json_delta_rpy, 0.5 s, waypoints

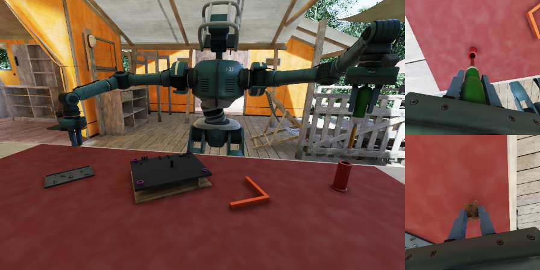R 366 -650 57, 1 0 -100, -100 -1 -1, 24. L 507 460 285, -1 0 -100, -42 -91 0, 34. Base. Camera 1134 43 370, -95 -11 -30, -12 99 2

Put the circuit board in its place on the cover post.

{"right": {"position": {"x": 16.7, "y": 98.1, "z": 11.1}, "rotation": {"roll": 0.2, "pitch": 0.2, "yaw": 45.1}, "grip": 0.18}, "left": {"position": {"x": -0.2, "y": -0.2, "z": 1.0}, "rotation": {"roll": 0.0, "pitch": 0.1, "yaw": 0.2}, "grip": 0.00}, "base": {"forward": -0.1, "left": 0.4, "turn_left": 0.0}}
